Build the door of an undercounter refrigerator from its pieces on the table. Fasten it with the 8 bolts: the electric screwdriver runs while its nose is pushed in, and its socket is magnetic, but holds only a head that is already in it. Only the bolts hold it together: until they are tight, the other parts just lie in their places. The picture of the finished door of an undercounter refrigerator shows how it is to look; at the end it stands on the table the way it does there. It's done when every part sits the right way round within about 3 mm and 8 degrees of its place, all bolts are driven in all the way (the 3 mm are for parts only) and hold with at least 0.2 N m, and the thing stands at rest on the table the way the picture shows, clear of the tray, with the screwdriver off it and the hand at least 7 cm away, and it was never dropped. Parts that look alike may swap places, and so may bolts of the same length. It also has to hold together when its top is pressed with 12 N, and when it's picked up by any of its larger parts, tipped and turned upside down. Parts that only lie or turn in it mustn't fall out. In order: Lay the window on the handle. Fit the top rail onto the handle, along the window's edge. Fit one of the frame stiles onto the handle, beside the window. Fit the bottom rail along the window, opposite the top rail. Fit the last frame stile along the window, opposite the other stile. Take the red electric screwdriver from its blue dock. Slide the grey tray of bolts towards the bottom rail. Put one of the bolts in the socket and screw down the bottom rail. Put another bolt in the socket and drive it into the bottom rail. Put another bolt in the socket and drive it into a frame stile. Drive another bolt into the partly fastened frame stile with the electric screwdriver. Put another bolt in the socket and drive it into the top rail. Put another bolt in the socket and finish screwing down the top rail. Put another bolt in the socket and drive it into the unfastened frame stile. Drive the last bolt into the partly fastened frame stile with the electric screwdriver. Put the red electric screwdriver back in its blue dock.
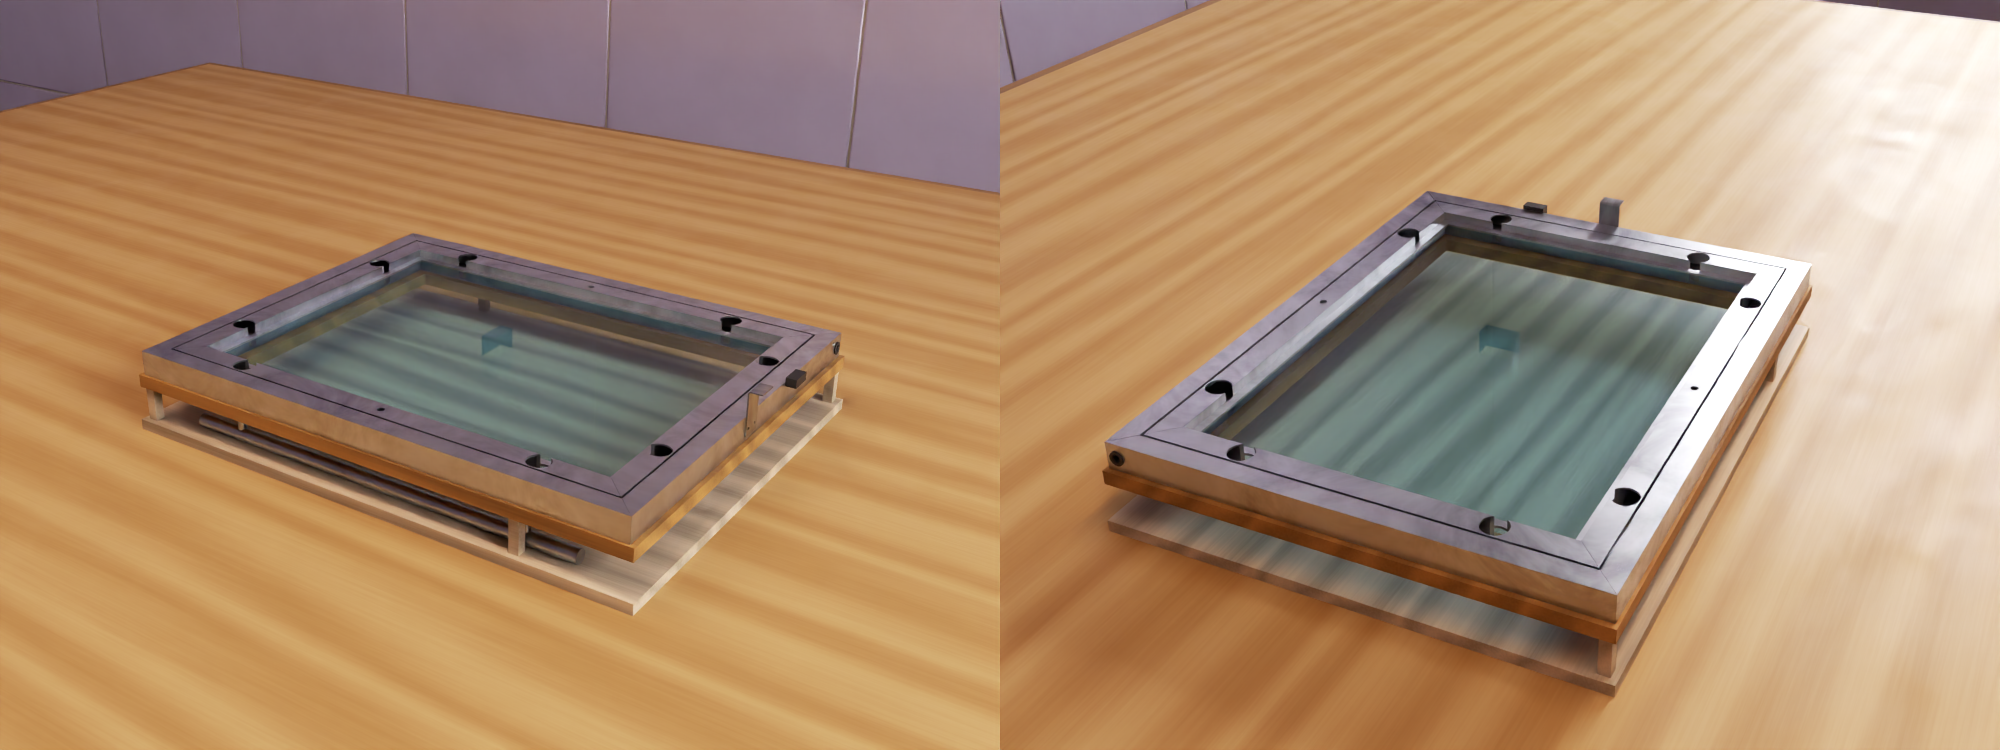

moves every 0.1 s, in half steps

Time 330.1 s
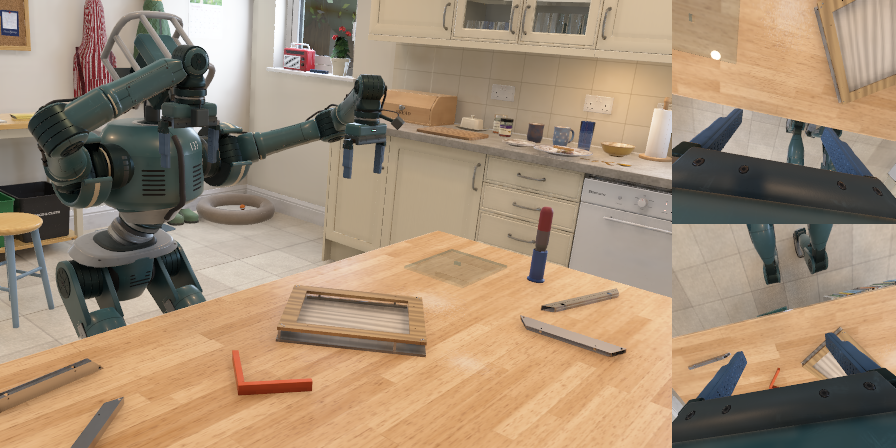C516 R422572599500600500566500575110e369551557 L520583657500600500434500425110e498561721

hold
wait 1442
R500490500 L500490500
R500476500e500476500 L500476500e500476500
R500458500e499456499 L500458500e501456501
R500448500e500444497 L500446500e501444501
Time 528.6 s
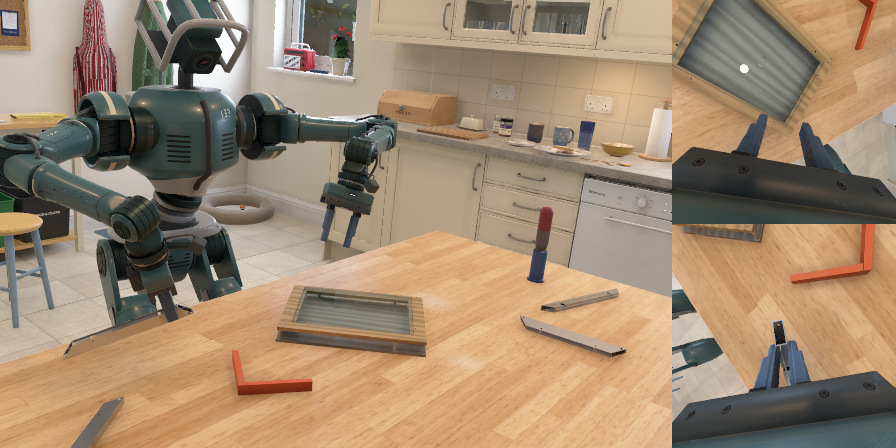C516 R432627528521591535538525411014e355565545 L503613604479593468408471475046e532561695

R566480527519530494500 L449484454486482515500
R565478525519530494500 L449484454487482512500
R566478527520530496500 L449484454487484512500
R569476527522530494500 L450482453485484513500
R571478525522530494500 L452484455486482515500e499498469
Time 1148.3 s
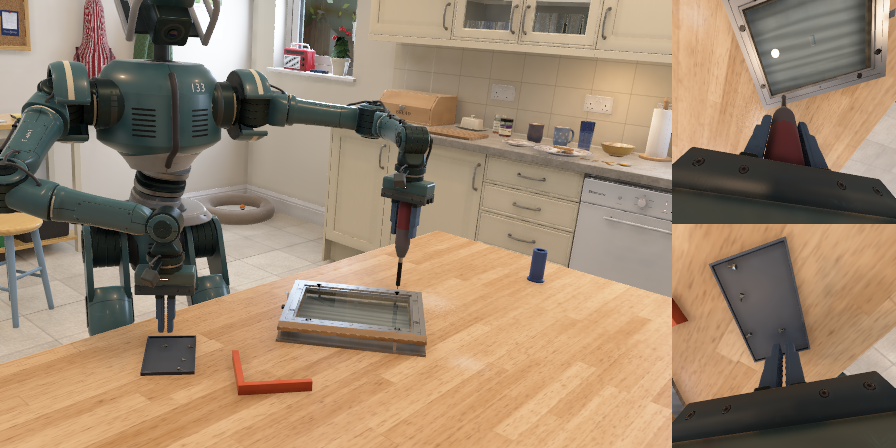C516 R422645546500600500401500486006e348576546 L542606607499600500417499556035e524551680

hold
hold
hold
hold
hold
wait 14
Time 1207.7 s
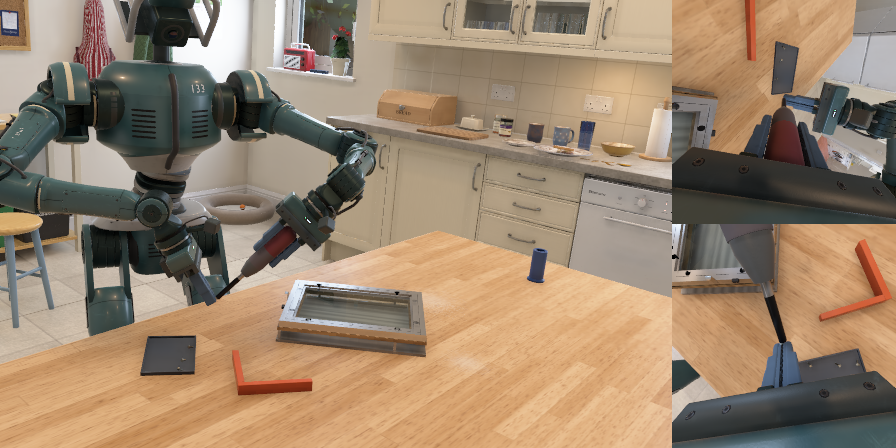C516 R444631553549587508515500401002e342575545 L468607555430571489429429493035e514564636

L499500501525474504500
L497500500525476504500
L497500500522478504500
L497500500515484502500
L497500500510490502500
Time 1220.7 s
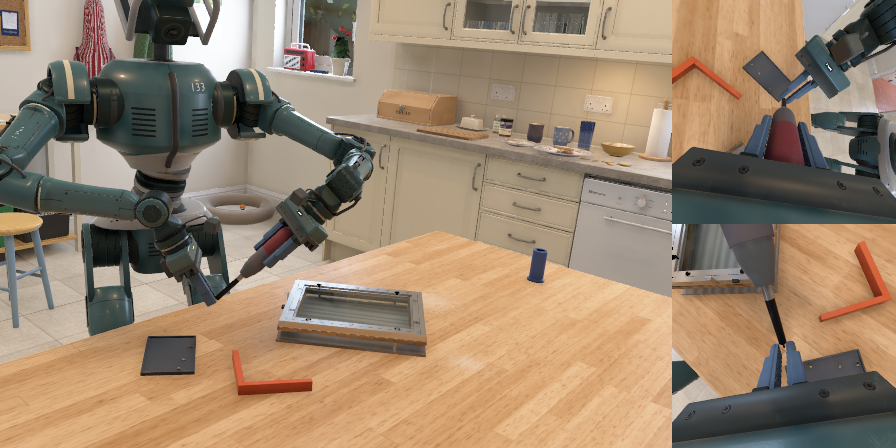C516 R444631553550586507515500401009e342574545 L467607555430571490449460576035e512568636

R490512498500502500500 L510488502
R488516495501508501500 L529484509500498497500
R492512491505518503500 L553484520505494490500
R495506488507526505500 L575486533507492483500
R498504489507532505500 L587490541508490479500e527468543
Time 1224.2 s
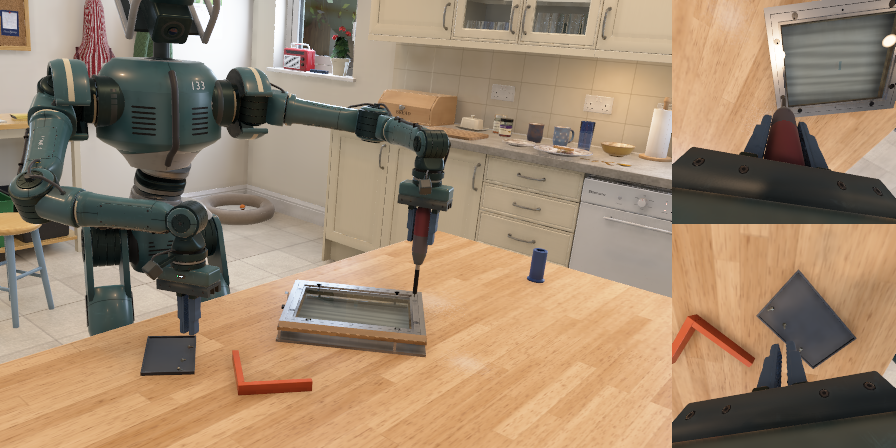C516 R437639533503600496408504539009e361582551 L551606596499600500409500540035e524551667

R498514491507528505500
R498528494505520503500
R499534496503512503500
R499532499500506500500
R499522501
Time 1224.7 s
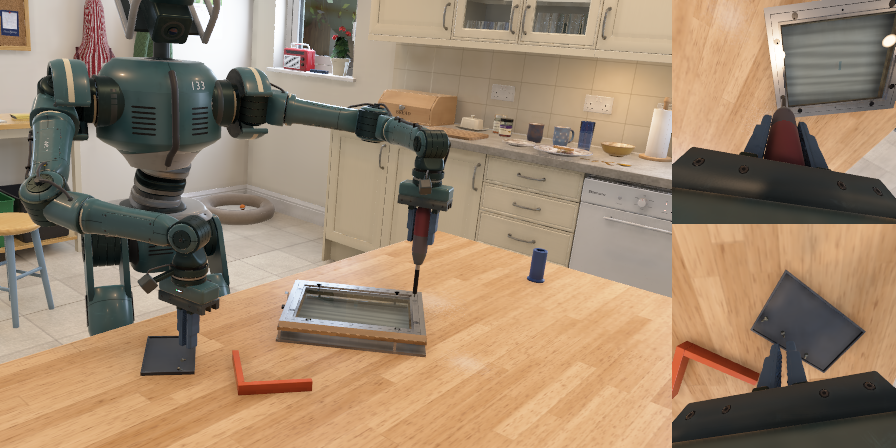C516 R436645531500600500416500554009e365584553 L551606596499600500409500540035e524551667

hold
R500502500
hold
hold
hold
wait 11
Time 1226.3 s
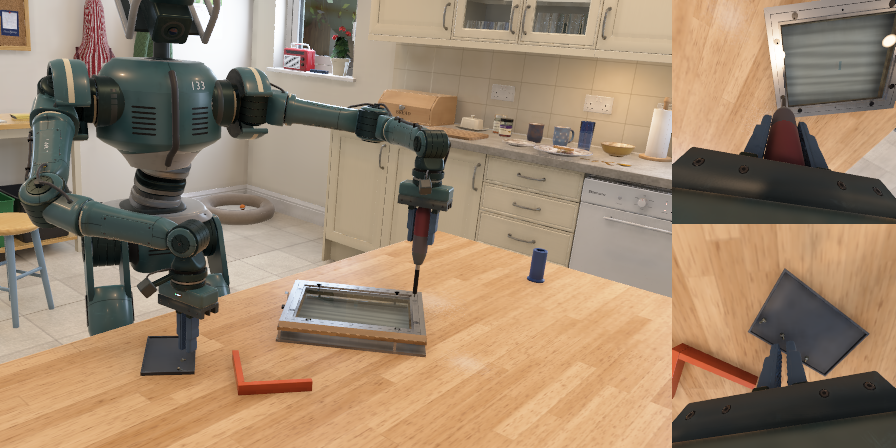C516 R436647531500600500416500554009e364584553 L551606596499600500409500540035e524551667

hold
hold
hold
hold
hold
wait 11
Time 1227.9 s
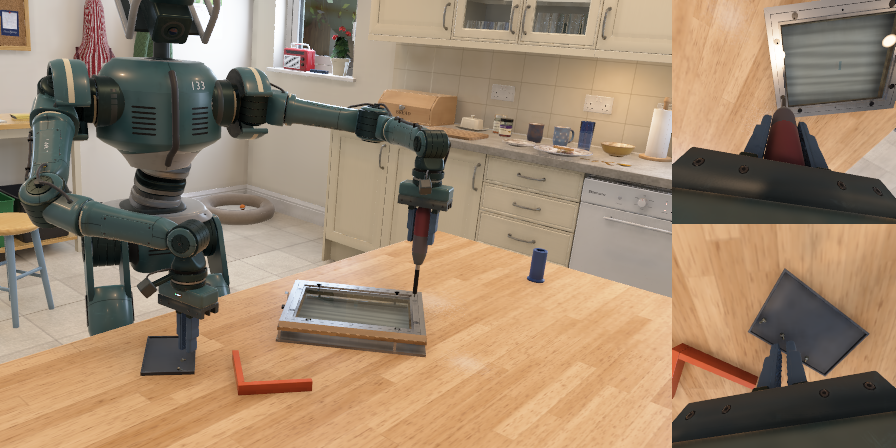C516 R436647531500600500416500554009e364584553 L551606596499600500409500540035e524551667

hold
hold
hold
R499502499
R497504497
R496506496
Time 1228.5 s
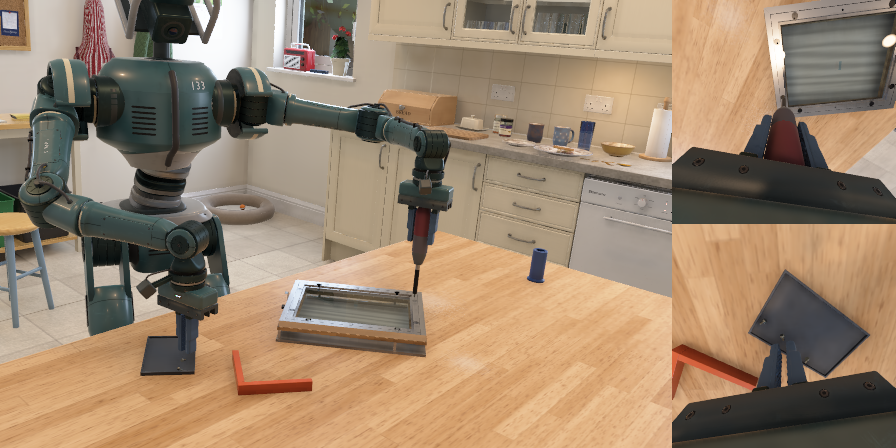C516 R436647531500600500416500554009e364584553 L551606596499600500409500540035e524551667

R495506494
R496506493
R496506493
R496506493500498500500
R495508494
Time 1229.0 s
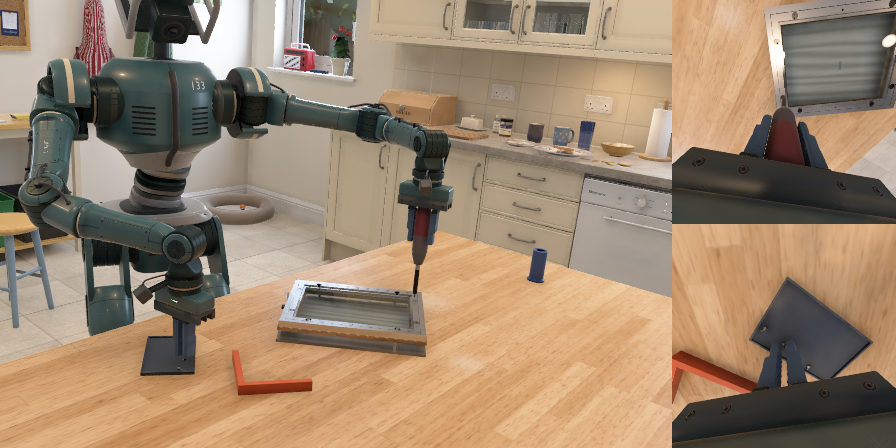C516 R435649529500600500415500553009e364585553 L551606596499600500409500540035e524551667

R496510496
R497510497
R499510499
R499508499
R500506500
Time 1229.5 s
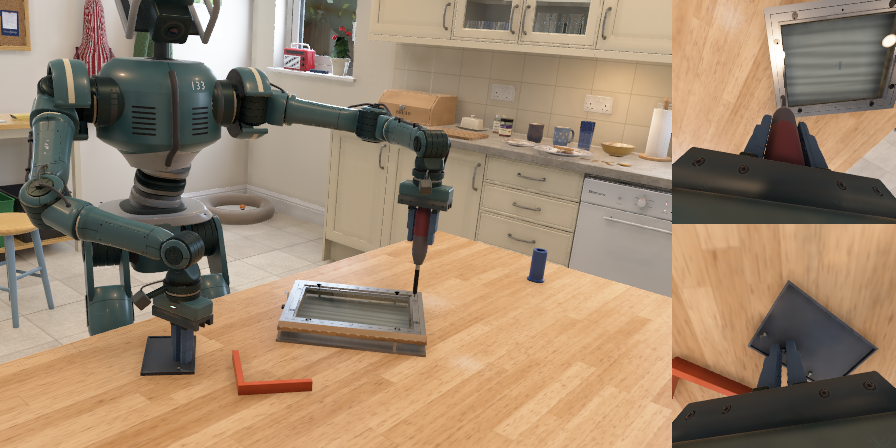C516 R434651528500600500415500553009e364585554 L551606596499600500409500540035e524551667

R500506500
R500506500
R500506500
R500500500
hold
hold
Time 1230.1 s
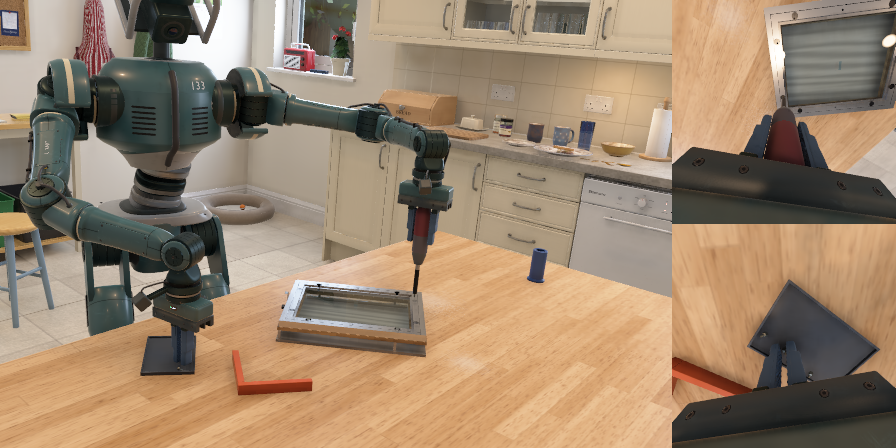C516 R434652528500600500415500553009e364585554 L551606596499600500409500540035e524551667

hold
hold
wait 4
R499500501500500500491
hold
R500500500
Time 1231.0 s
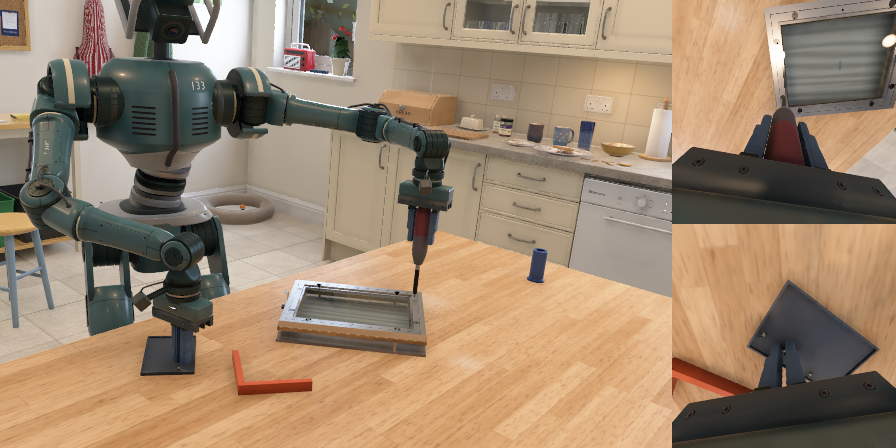C516 R434652529500600500415500553007e364586554 L551606596499600500409500540035e524551667

hold
hold
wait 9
R496498501
R491496502
R490498501
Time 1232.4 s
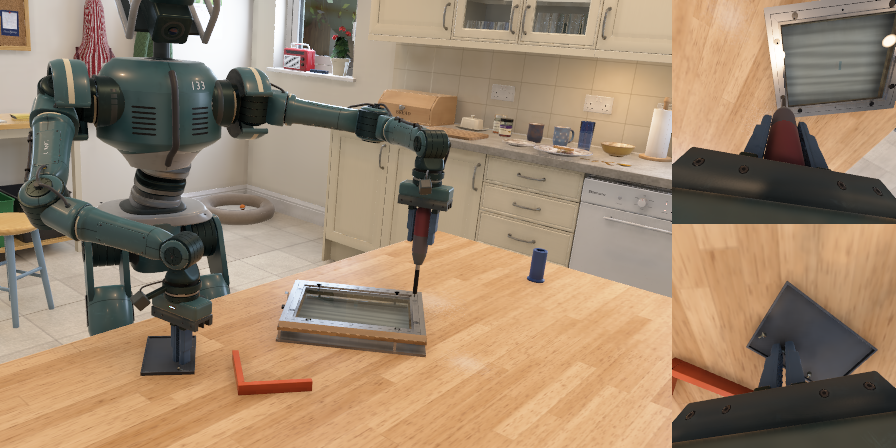C516 R434651529500600500415500553006e363586554 L551606596499600500409500540035e524551667

R490502501500500500514
R492502499501500501504
hold
R500496500500500500500
R499492501
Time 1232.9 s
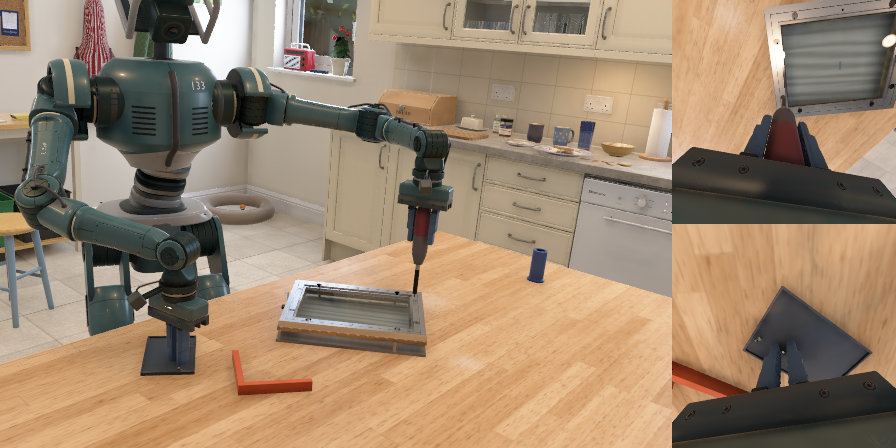C516 R432651529500600500415500553010e362586553 L551606596499600500409500540035e524551667

R500488503
R504488510
R506490513
R508494515
R506498510
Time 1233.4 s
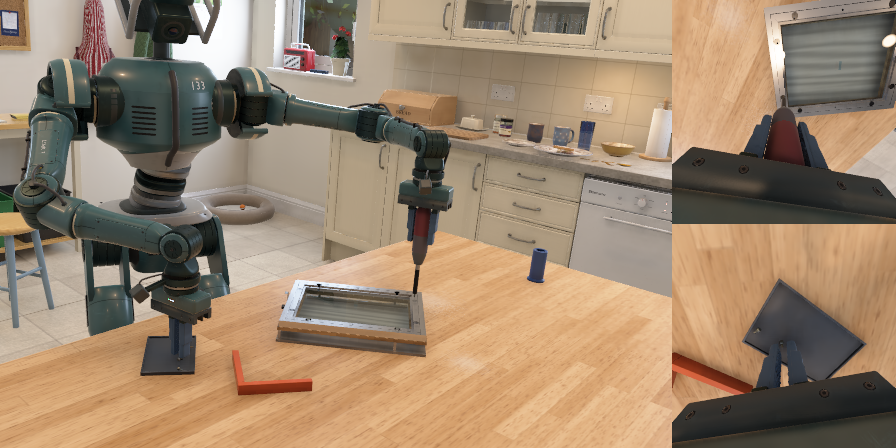C516 R433649531500600500415500553010e362585553 L551606596499600500409500540035e524551667

hold
hold
hold
hold
hold
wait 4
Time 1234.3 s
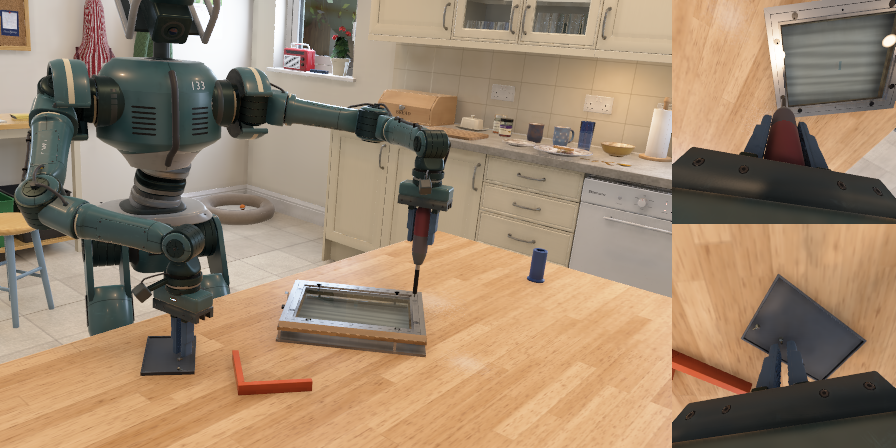C516 R434649532500600500415500553010e362585553 L551606596499600500409500540035e524551667

hold
hold
hold
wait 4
R500500500500502500503
R501500501500504500500
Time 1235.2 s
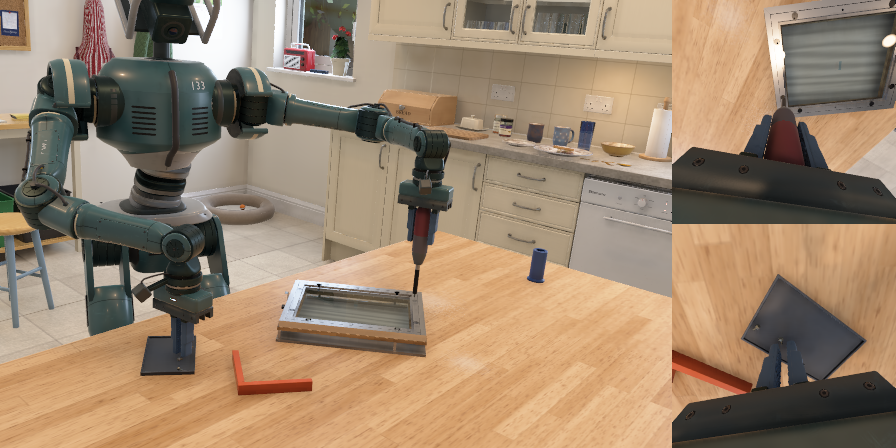C516 R434649532500600500416500554010e362585553 L551606596499600500409500540035e524551667

R504502502500508500500
R504504502501512499500
R504506502501514499503
R503506500499510499495
R503506500
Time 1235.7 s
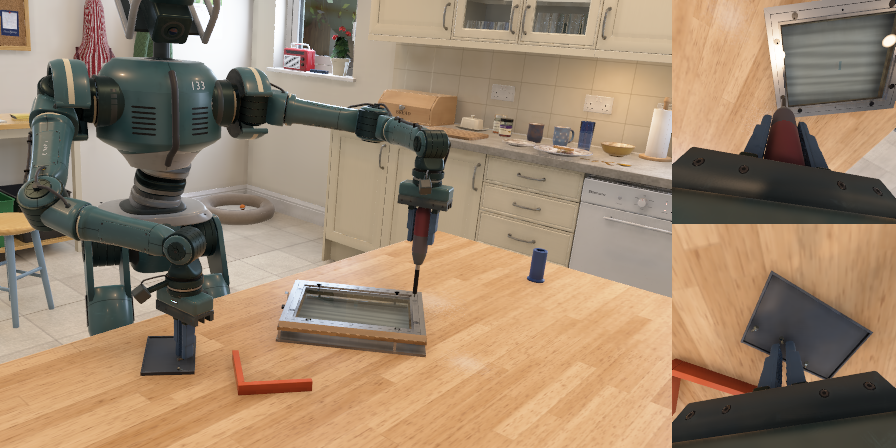C516 R435650532500600500421500561007e363586554 L551606596499600500409500540035e524551667

R500508500500502500500
R500508500
R499506499
R499506499
hold
R500500500
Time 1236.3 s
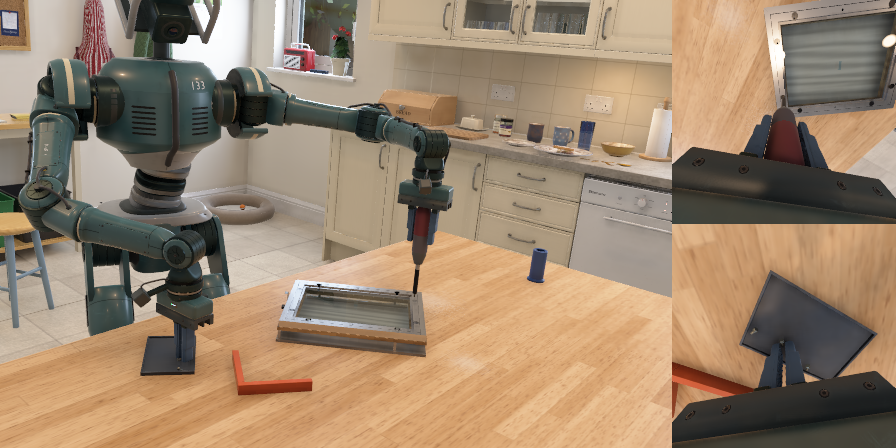C516 R434652532500600500422500562007e363587555 L551606596499600500409500540035e524551667

hold
hold
hold
hold
hold
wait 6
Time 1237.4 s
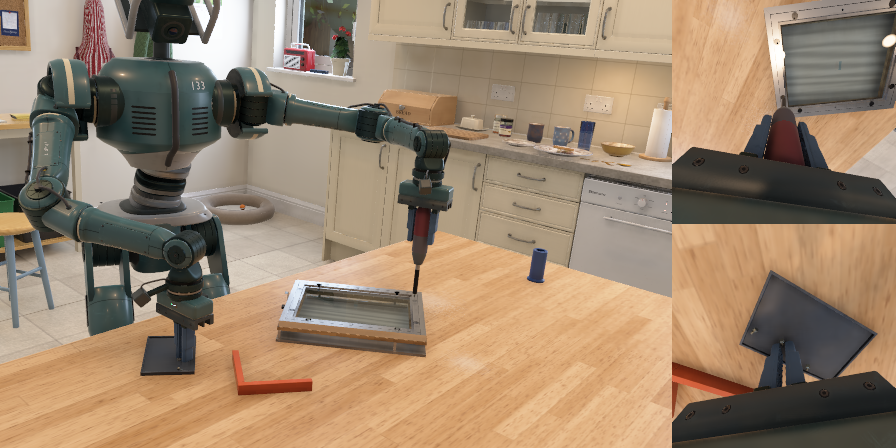C516 R435652532500600500422500562007e363587554 L551606596499600500409500540035e524551667

hold
hold
hold
hold
hold
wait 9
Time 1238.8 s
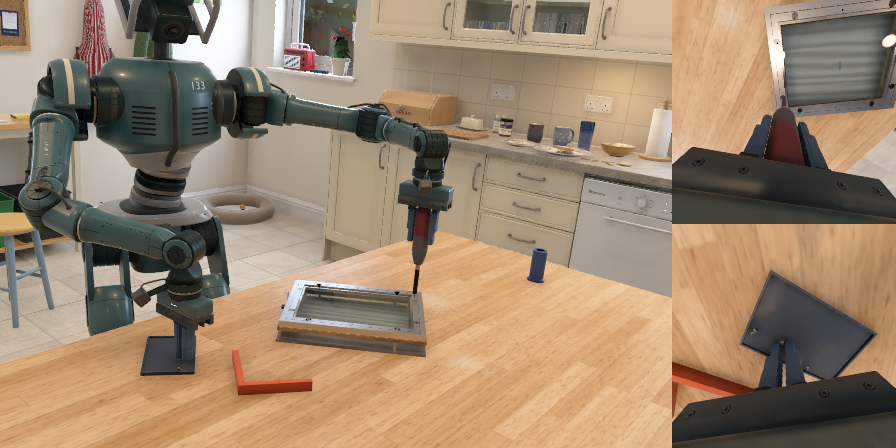C516 R435652532500600500422500562007e363587554 L551606596499600500409500540035e524551667

hold
hold
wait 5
R499500501500500500494 L500500500
L500506500
L501512499
